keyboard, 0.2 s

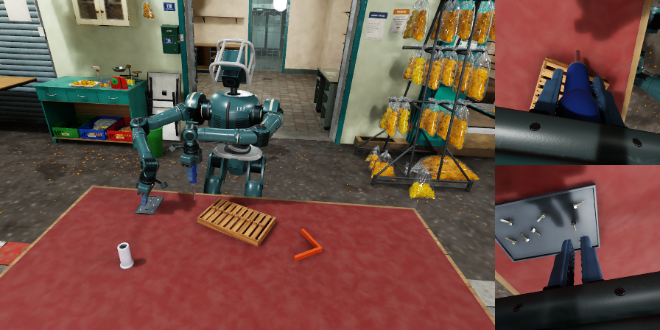R -463 817 1145, -23 97 0, -2 0 -100, 10. L -226 668 1147, 0 100 0, 33 0 95, 36. Base. Camera 1625, 1 47 88, 100 -3 0

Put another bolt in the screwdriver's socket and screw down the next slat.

R> a1 f10 L> a1 f1 w3 e2 x36
